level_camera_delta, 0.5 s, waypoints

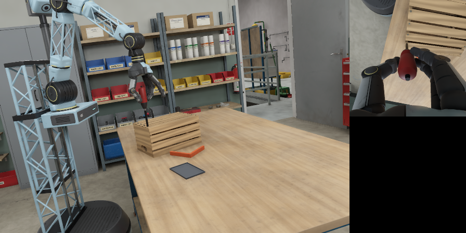R -178 173 1403, 2 100 2, 81 -3 58, 26, tips 0 -28 175, 30 14 177, 0 22 177, -30 95 176. Base. Camera 1250, -3 20 98, 99 13 0

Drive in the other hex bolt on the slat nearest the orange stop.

R500504500500500500485t500522491i500482493m500482493r500501500 B500500500
